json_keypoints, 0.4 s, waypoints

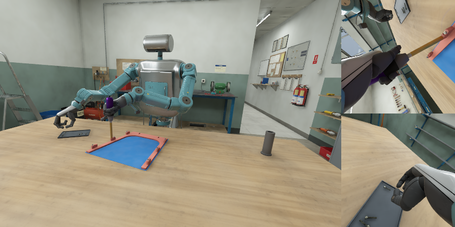R 679 -279 33, 21 20 -96, 70 -71 1, 0, tips 18 37 107, 19 57 108, 6 43 74. L 674 34 154, 88 32 -36, -33 94 4, 0, tips 65 -96 79, 21 -29 74, 5 -27 62. Base. Camera 1187 598 353, -89 -40 -24, -42 91 4
{"right": {"points": [653.4, -302.4, 148.2, 671.8, -271.6, 33.2, 685.8, -285.9, 33.4], "thumb": [17.7, 36.8, 106.5], "index": [18.6, 57.2, 108.0], "middle": [6.3, 43.5, 73.8]}, "left": {"points": [569.3, -4.1, 197.6, 671.2, 43.5, 154.7, 677.8, 24.6, 153.9], "thumb": [65.1, -96.1, 78.7], "index": [20.9, -29.4, 74.4], "middle": [4.9, -27.1, 62.0]}, "base": [0.0, 0.0, 0.000]}

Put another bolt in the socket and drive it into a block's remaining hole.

{"right": {"points": [654.3, -302.2, 147.8, 672.6, -271.5, 32.8, 686.6, -285.7, 33.0], "thumb": [17.0, 36.6, 106.7], "index": [18.1, 57.2, 108.5], "middle": [6.3, 43.6, 73.3]}, "left": {"points": [568.4, -3.7, 195.6, 670.3, 44.8, 153.5, 677.1, 25.6, 152.7], "thumb": [64.6, -95.4, 80.1], "index": [21.5, -30.0, 67.1], "middle": [5.5, -32.3, 57.4]}}
